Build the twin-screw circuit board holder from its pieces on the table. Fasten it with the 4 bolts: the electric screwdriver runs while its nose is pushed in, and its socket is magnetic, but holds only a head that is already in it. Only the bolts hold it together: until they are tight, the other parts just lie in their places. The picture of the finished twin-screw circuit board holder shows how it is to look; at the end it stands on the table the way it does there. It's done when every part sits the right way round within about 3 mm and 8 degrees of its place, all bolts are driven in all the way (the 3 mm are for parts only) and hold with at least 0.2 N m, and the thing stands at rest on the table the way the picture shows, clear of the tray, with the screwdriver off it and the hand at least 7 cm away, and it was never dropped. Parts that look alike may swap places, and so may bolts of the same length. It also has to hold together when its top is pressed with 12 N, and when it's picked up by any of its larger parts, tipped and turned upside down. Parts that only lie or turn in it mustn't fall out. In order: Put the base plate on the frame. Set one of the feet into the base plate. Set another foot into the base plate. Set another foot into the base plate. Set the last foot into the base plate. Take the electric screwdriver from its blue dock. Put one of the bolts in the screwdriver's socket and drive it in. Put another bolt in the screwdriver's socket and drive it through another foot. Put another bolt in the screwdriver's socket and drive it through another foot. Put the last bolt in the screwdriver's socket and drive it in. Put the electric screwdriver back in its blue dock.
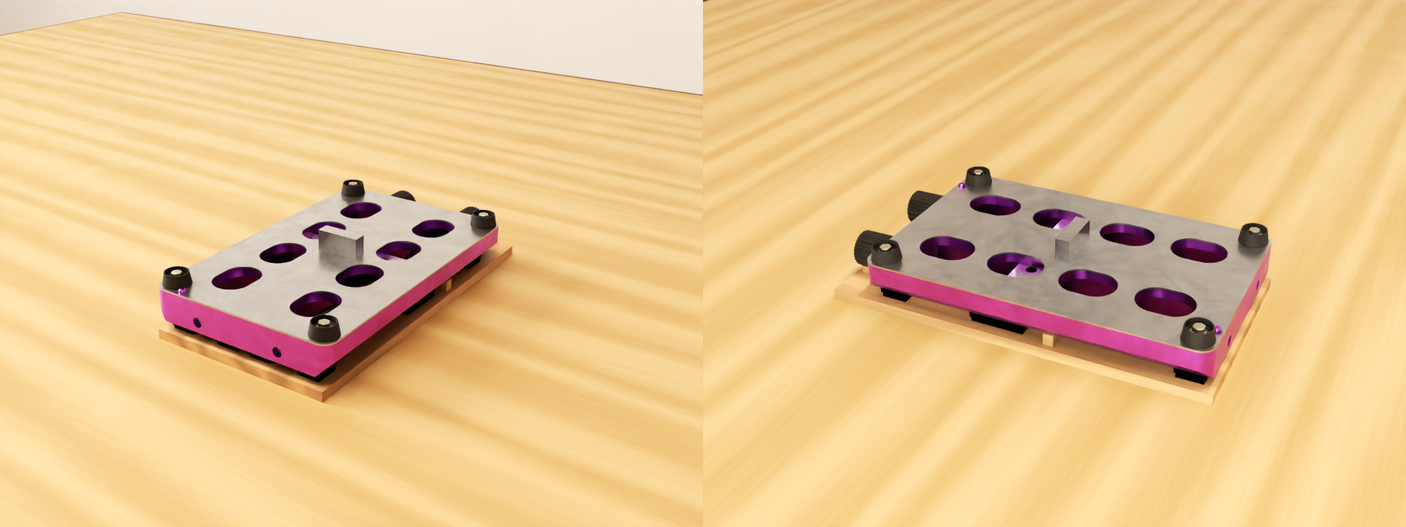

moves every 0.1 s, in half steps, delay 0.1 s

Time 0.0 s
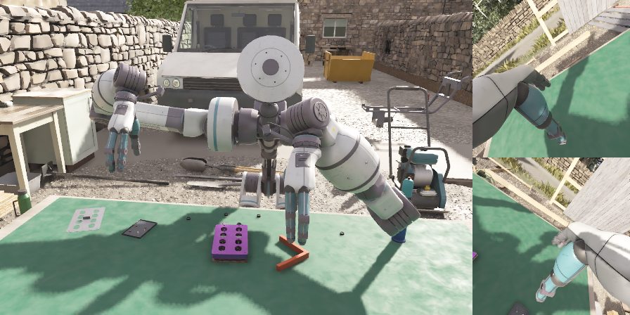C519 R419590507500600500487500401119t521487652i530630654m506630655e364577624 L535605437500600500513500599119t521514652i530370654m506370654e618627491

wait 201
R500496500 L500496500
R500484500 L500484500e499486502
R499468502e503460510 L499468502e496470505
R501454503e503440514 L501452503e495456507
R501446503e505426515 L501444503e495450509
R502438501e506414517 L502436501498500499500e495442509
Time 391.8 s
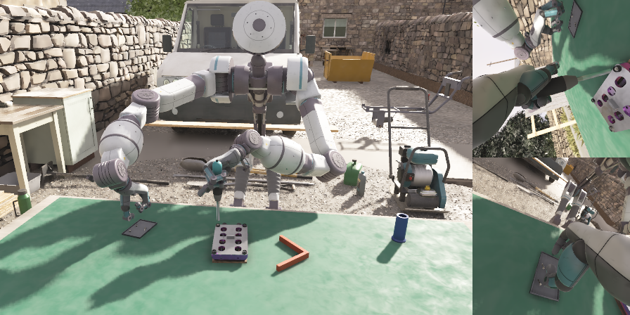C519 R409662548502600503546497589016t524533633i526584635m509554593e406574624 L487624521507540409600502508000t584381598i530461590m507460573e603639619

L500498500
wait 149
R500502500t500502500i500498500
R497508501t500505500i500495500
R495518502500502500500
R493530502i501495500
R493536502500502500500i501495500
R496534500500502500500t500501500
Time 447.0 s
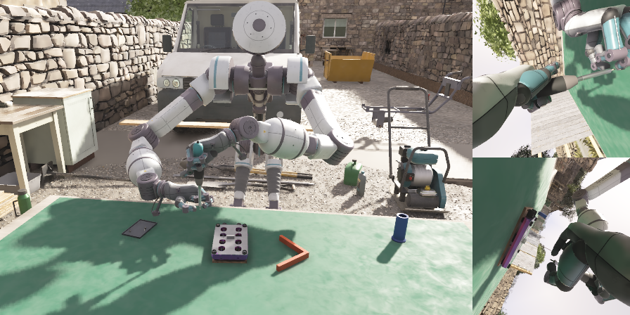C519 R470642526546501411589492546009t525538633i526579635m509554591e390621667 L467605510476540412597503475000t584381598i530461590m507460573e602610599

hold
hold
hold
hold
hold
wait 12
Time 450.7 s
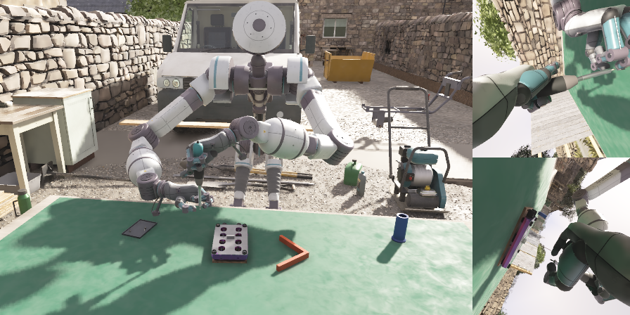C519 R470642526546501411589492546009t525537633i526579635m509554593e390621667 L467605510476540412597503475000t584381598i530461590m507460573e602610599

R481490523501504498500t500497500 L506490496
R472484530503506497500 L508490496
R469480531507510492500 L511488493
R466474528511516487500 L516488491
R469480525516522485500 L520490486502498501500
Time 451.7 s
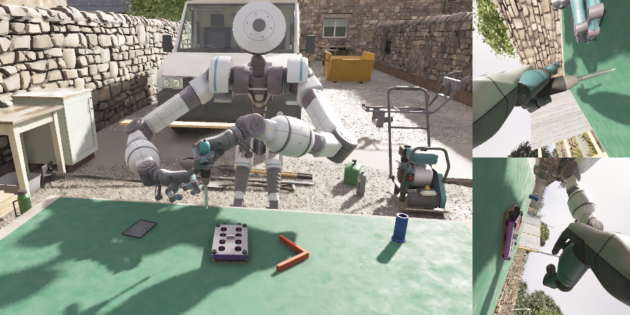C519 R458635535526511404593471522015t524533633i526583635m509554593e380619687 L473602506478540411597502477000t584381598i530461590m507460573e606608598

R479492511519528479500 L525504484502494501500
R479494511518528481500 L523504483502494501500
R478494509518528481500 L526504482501494498500
R478492507519528479500 L523506483501494498500
R478496507520526480500 L523508483500492500500
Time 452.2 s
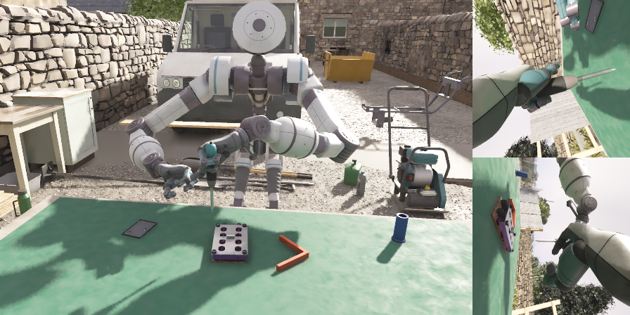C519 R450634538504527404588453490015t524533633i526583635m509554593e379621695 L479603501482540410598503482000t584381598i530461590m507460573e608608599

R478498507520526480500 L522506482502492501500
R479500505520528482500 L521506484
R482504504518528481500 L521504484501494498500
R482500502518528481500 L523508483501494498500
R482502504520528480500 L522508482502492501500
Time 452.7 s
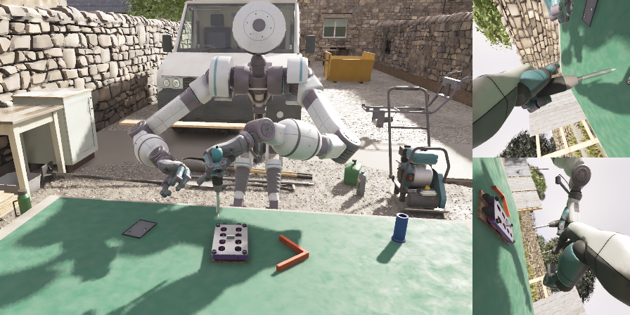C519 R444634540488544411573443462015t524533633i526583635m509554593e381626700 L485605496487540409599502487000t584381598i530461590m507460573e609609600

R480502501520528480500e528534500 L523508483502494501500
R480506501520528480500 L521508484502494501500
R480508501520528482500 L523508485500494500500
R480506501520528482500 L521510484500494500500
R481508499520528482500 L523510485501494498500
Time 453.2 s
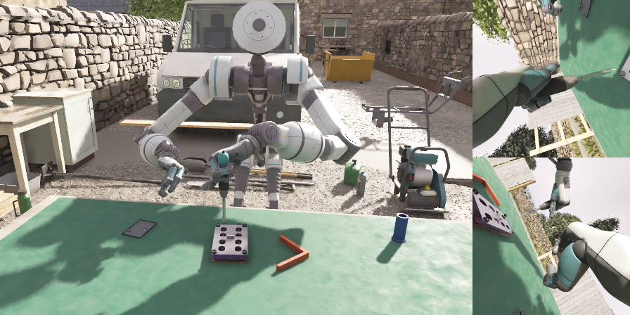C519 R438636541478562424551441437015t524533633i526583635m509554593e387634700 L491607492492540409600503493000t584381598i530461590m507460573e611611601

R479508499520528482500 L523510485503494499500
R479510499520528482500 L522512487502494501500
R479510499520528482500 L523514485502494501500
R479512499520528480500 L523514485500494500500
R479514499520528480500 L521512484500494500500
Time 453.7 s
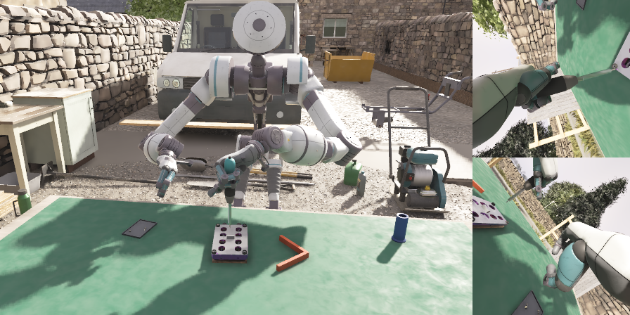C519 R433639541475577442524447419015t524533633i526583635m509554593e394640695 L497611488497540408600503498000t584381598i530461590m507460573e612613602

R478514496520528480500 L520512486502494501500
R478516496522528482500 L521510484502494501500
R477518498522528482500 L521514484503494499500
R477520498522528482500 L521516484501494498500
R475522497520528482500 L520514486500494500500
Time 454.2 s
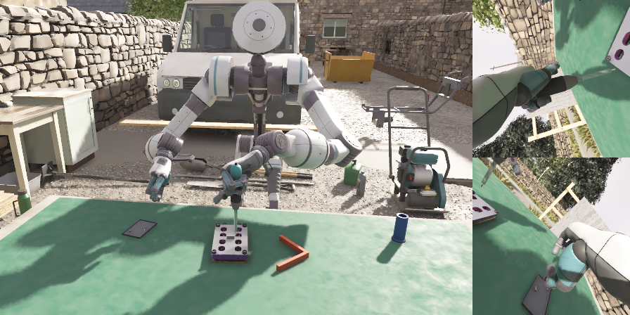C519 R427644541478590463495461408015t524533633i526583635m509554593e401644687 L502614484501540408600503503000t584381598i530461590m507460573e612614603

R475526497520528480500 L519514488502494501500
R475530499520528480500 L519516488502496501500
R475532499522526482500e519500467 L518516485500496500500
R475534499519526484500 L518520487
R477534500519524484500 L514520490502498501500
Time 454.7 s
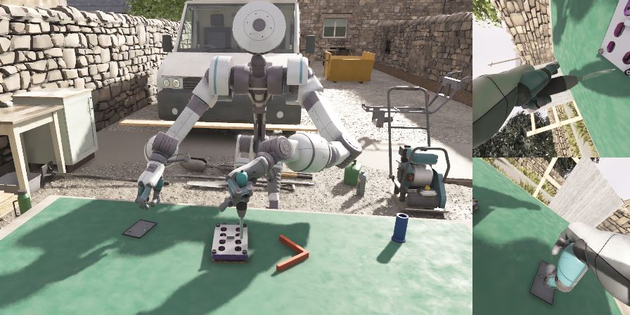C519 R421652542488598483468481407015t524533633i526583635m509554593e407646679 L507619480505540408600503507000t584382598i530461590m507460573e613616604

R478538500516520487500 L510518495
R478534500512514490500 L508512496
R485528501507510494500 L503506497
R489518502503506497500 L503504497
hold
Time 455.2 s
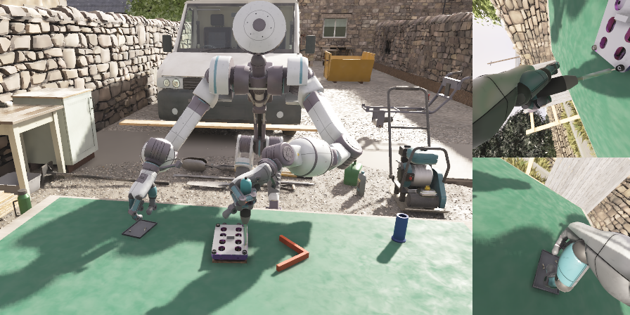C519 R417660542498600496453496412015t524533633i526583635m509554593e411646674 L510623478506540408600503508000t584382598i530461590m507460573e613617605

R497502501
hold
hold
hold
hold
hold
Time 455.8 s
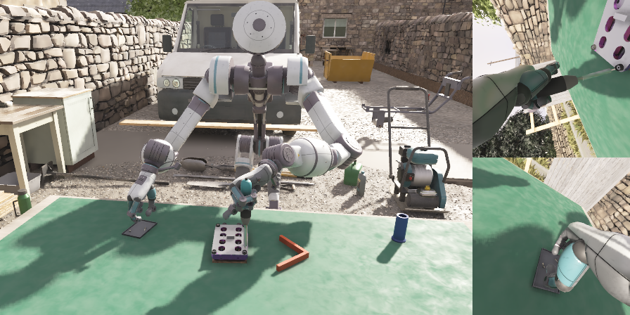C519 R416661542498600497452497412015t524533633i526583635m509554593e411646675 L510623478506540408600503508000t584382598i530461590m507460573e613617605

hold
hold
hold
hold
hold
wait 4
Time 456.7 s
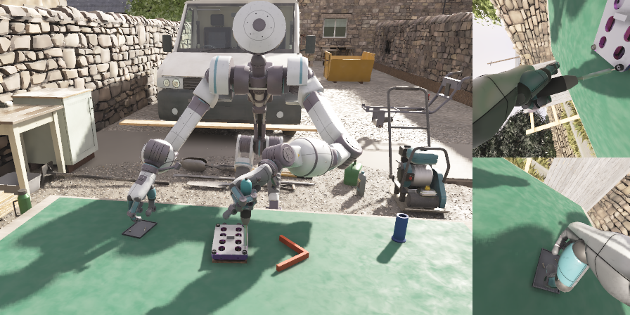C519 R416661542498600497452497412015t524533633i526583635m509554593e411646675 L510623478506540408600503508000t584382598i530461590m507460573e613617605

hold
hold
hold
hold
hold
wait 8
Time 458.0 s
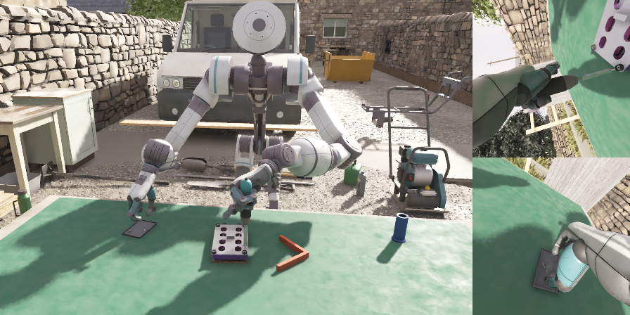C519 R416661542498600497452496412015t524533633i526583635m509554593e411646675 L510623478506540408600503508000t584382598i530461590m507460573e613617605

hold
hold
hold
hold
hold
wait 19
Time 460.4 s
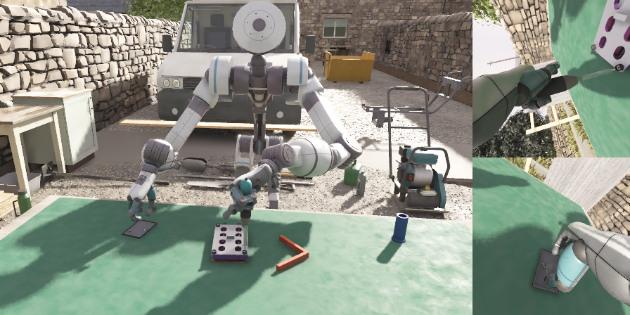C519 R416661542498600497452496412015t524533633i526583635m509554593e411646675 L510623478506540408600503508000t584382598i530461590m507460573e613617605

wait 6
L499500502
L500504500
L498506499
L498506499
L497506501
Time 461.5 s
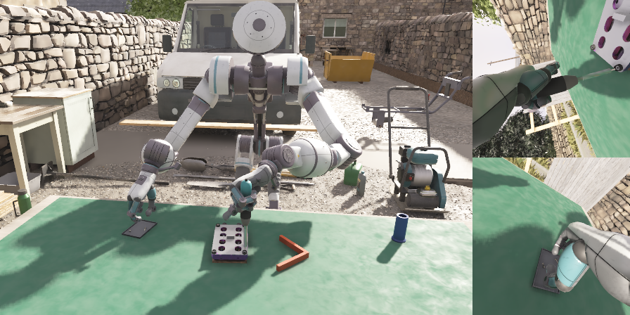C519 R416661542498600497452496412015t524533633i526583635m509554593e411646675 L510624478506540408600503508000t584382598i530461590m507460573e613617605

L499506502
L501504503
L502502501
hold
L499500502
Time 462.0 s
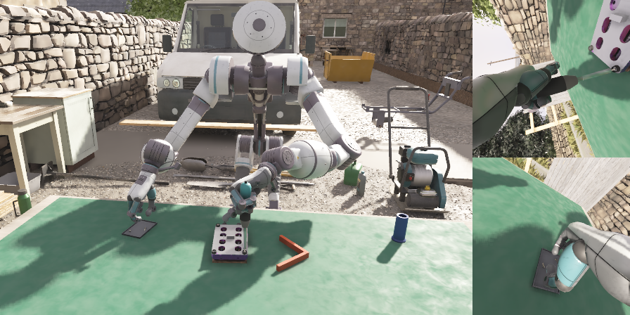C519 R416661542498600497452497412015t524533633i526583635m509554593e411646675 L510626478506540408600503508000t584382598i530461590m507460573e613618606

L499502502
hold
L501502503
L502498501
L500498500
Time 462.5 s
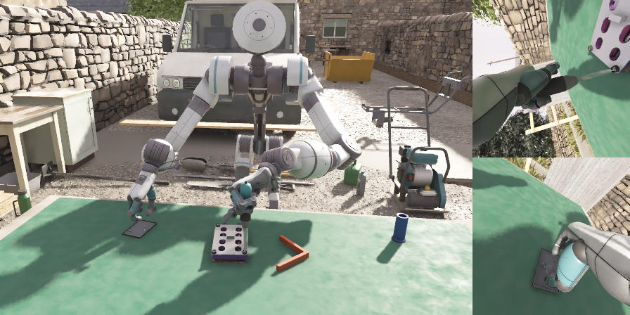C519 R416661543498600497452496412015t524533633i526583635m509554593e411646675 L510626478506540408600503508000t584382598i530461590m507460573e613618606

hold
hold
hold
hold
hold
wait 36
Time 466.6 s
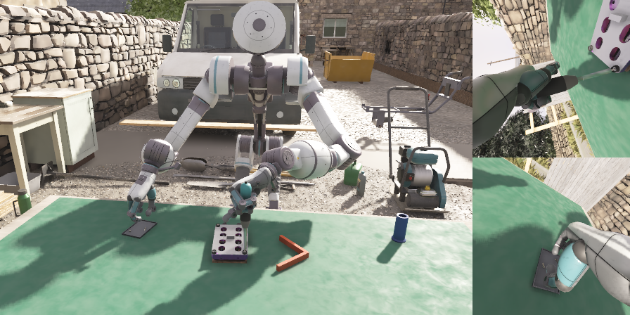C519 R416661542498600497452496412015t524533633i526583635m509554593e411646675 L510626478506540408600503508000t584382598i530461590m507460573e613618606

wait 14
L501496503
hold
L502494501
L500496500
hold
L497500501
